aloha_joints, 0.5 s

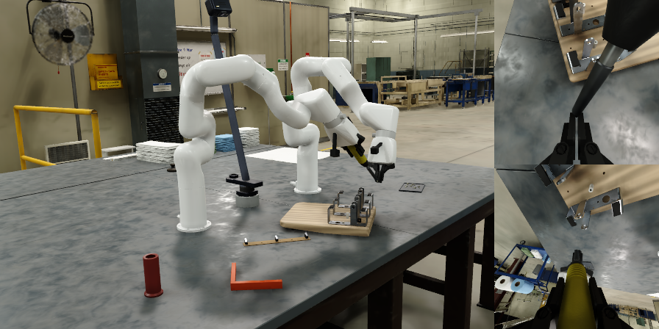R joints 22 7 29 120 39 21 104, 431 148 253, 16 63 -76, -98 1 -19, 33. L joints 3 -7 -6 144 32 45 -106, 454 284 132, 7 -38 -92, -98 -18 0, 3. Camera 1361 -1286 538, -71 68 -19, 69 72 -4
[0.051, -0.117, -0.097, 2.508, 0.557, 0.779, -1.850, 0.03, 0.389, 0.119, 0.503, 2.093, 0.683, 0.375, 1.816, 0.37]

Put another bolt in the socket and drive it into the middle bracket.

[0.058, -0.152, -0.099, 2.549, 0.573, 0.736, -1.919, 0.00, 0.388, 0.120, 0.504, 2.090, 0.687, 0.377, 1.811, 0.00]
